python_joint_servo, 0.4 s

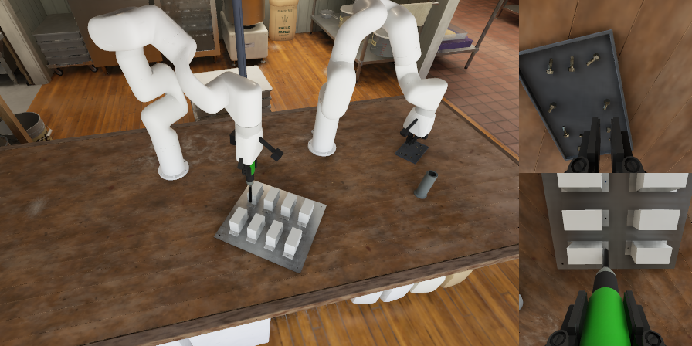R joints 42 -16 4 136 1 60 -7, 325 -54 974, 0 0 -100, 79 -61 0, 34. L joints -71 4 -5 147 -3 27 -142, 148 711 810, -2 4 -100, -93 -37 1, 10. Camera 989 -172 1624, -68 16 -71, 22 98 0
right.servo_j([0.738, -0.276, 0.066, 2.367, 0.016, 1.048, -0.119])
right.gripper.move(0.034)
left.servo_j([-1.244, 0.076, -0.089, 2.560, -0.057, 0.471, -2.471])
left.gripper.move(0.010)

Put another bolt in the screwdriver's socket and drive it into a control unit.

right.servo_j([0.737, -0.265, 0.068, 2.380, 0.016, 1.024, -0.119])
right.gripper.move(0.000)
left.servo_j([-1.241, 0.136, -0.092, 2.565, -0.053, 0.405, -2.453])
